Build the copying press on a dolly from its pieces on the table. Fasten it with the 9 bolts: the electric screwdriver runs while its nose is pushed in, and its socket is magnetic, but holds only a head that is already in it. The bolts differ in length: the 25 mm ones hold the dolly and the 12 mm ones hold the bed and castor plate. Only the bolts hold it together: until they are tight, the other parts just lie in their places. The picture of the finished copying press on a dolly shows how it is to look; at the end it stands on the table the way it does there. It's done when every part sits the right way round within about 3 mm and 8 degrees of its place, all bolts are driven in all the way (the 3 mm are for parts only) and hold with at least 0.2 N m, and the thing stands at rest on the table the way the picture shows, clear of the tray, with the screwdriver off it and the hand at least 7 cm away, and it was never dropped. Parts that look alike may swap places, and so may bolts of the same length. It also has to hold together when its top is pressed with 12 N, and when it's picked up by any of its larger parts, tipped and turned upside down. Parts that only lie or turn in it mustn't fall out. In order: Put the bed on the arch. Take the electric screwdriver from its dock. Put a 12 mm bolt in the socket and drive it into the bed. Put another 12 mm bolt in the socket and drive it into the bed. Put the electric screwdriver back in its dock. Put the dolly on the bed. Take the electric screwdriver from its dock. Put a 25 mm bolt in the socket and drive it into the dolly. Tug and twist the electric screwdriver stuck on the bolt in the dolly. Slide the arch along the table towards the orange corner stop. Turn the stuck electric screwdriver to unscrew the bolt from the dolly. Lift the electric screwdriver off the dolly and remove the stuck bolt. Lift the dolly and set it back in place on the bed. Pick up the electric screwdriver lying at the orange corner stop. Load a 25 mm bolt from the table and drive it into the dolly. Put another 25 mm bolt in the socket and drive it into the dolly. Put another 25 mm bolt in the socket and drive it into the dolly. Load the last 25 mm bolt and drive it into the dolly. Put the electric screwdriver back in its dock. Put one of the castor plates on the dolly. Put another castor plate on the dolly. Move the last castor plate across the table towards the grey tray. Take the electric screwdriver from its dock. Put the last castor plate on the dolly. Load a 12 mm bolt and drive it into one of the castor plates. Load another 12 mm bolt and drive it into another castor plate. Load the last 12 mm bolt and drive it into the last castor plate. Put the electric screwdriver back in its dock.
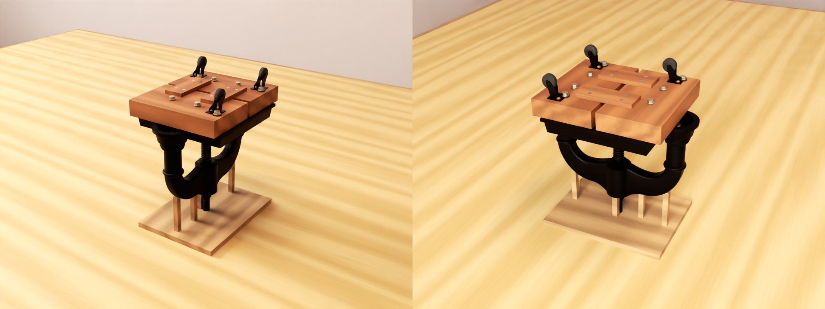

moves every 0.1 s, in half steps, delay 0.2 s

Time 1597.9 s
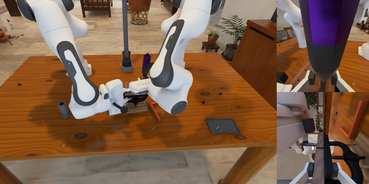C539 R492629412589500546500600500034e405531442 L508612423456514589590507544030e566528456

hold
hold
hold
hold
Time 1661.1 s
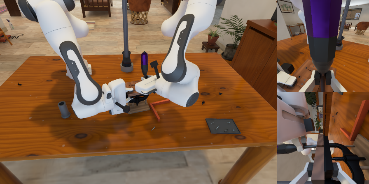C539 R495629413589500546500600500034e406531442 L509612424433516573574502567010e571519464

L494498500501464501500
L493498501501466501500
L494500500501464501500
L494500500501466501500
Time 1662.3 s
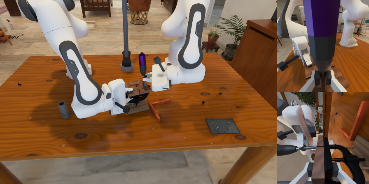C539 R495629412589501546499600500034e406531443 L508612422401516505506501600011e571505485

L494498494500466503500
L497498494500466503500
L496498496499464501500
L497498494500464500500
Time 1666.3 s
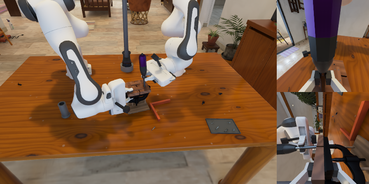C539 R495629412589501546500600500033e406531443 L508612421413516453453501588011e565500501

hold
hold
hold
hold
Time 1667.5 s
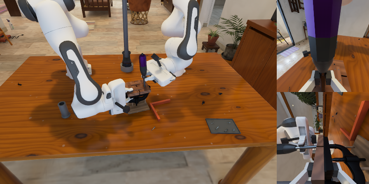C539 R495629413589500546500600500034e406531443 L508612421413516453453501588011e565500502

hold
hold
hold
L497498497499500501519
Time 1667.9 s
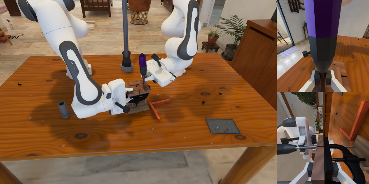C539 R495629413589500546500600500034e406531443 L508612421413516453453501588011e565500501

hold
hold
hold
L500500500500504500500
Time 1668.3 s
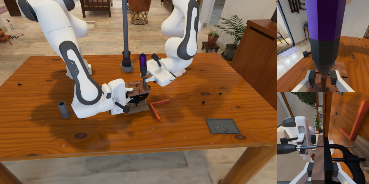C539 R495629413589500546500600500034e406531443 L508611420413515453453501588030e565500501

L499500501500514500500
L499500501501524501500
L499500501504538501500
L497500503504548501500
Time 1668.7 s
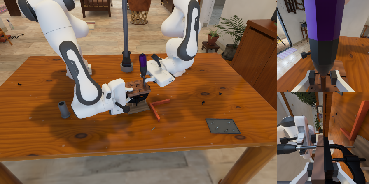C539 R495629413589500546500600500034e406531443 L508611421410515459459501591030e566500500

L499502504504554501500
L499502504504554501500
L499500504503554503500
L499500504503554503500
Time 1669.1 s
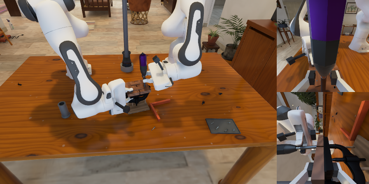C539 R495629413589500546500600500033e406531443 L507612421401515494493498600030e569503490

L500500506504554501500
L499500504504554501500
L499500504504554501500
L499500504504554501500
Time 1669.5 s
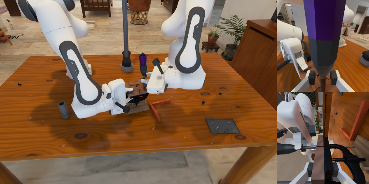C539 R495629413589501546500600500033e406531443 L507611423407513533533495594030e572509478

L500500503504554501500
L500500503504554501500
L500500503504552501500
L500500503504550501500
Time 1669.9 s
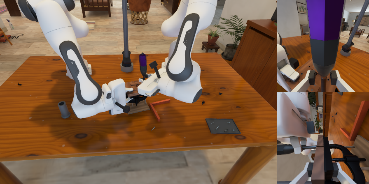C539 R495629413589501546500600500033e406531443 L507612423427512568567492574030e572517466

L500500503503542503500
L499500501503530503500
L497500500501516501500
L500500500500504500470
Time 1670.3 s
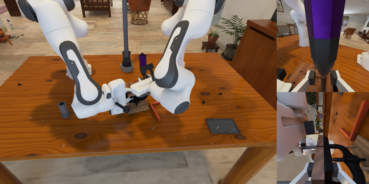C539 R495629413589500546500600500033e406531442 L508612424453509588588492547030e569527456

L500498500500500500500
hold
hold
hold
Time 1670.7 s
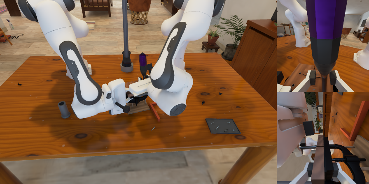C539 R495629413589500546500600500034e406531443 L508612424457509590590491543020e568529455

hold
L494500500500498503500
L494500500500490503500
L494500500500482503500
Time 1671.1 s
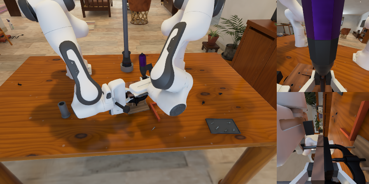C539 R495629412589500546500600500034e406531443 L508612424458509590590490543010e568529455

L496500499499476501500
L496500499499470501500
L494500497500464503500
L496500496500464503500
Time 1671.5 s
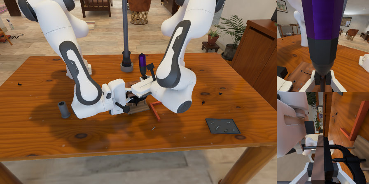C539 R495629412589500546500600500034e406531443 L508612423445509583582491556010e570526457

L496500496499466501500
L496500496497464500500
L496500496499462501500
L496498496499462501500
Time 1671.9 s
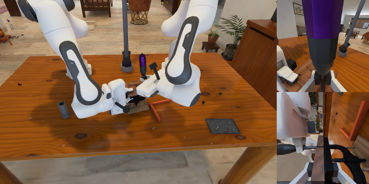C539 R495629412589500546500600500033e406531442 L507612423423509563563491577010e573518465

L497498494499462501500
L499500496500464503500
L499500496500464503500
L499498496499462501500
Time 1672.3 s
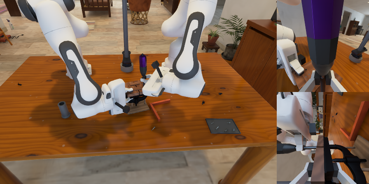C539 R495629412589500546500600500034e406531443 L507612422410509543542491590010e573514470

L500498497499466501500
L500498497500466500500
L500500497499464501500
L500500497499460501500
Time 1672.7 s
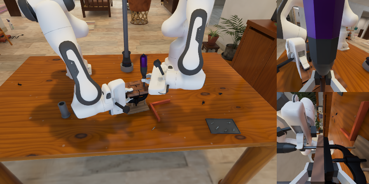C539 R495629412589501546499600500033e406531443 L507612421402509516515491598010e573508479

L500500497500464500500
L500500497500464500500
L501500499500466500500
L501500499500466500500
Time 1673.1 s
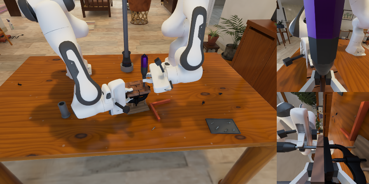C539 R495629412589500546500600500034e406531442 L507612420401509491490491599010e571505485

L501500499500466500500
L501500499500468500500
L500500500500472500500
L500500500500480500500
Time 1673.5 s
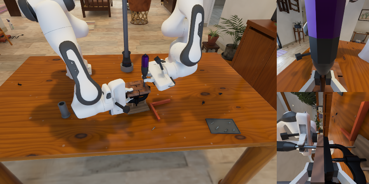C539 R495629412589500546500600500033e406531443 L508612420407509465465492593010e568502492

hold
L499498501503502500500
hold
hold
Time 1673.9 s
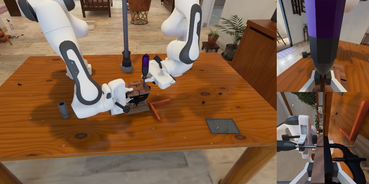C539 R495629412589501546500600499033e406531443 L508612420412508454453492588010e566501496

hold
hold
hold
L496500501
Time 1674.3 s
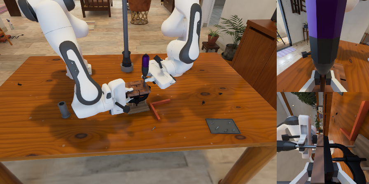C539 R495629413589500546500600500034e406531443 L508612420412509454453491588010e566501497

hold
hold
hold
hold
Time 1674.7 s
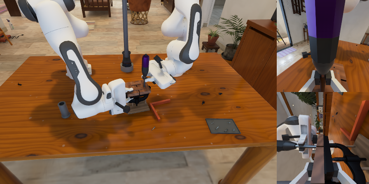C539 R495629413589500547500600500034e406531442 L508612420412509453453492588010e566501497

hold
hold
hold
hold
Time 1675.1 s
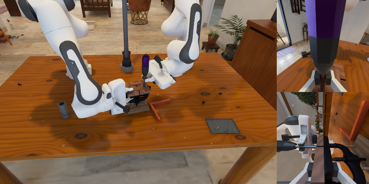C539 R495629413589500546500600500034e406531443 L509612420412509454453492588010e566501497

hold
hold
hold
hold
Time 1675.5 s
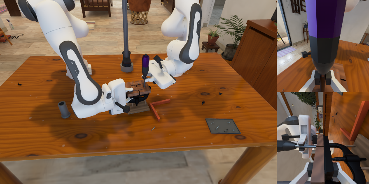C539 R495629413589500546500600500034e406531443 L509612420411510454454491588010e566501497

hold
hold
hold
hold
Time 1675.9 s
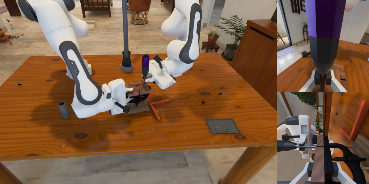C539 R495629413589500546500600500034e406531443 L509612420412510454453491588010e566501497

hold
hold
hold
hold
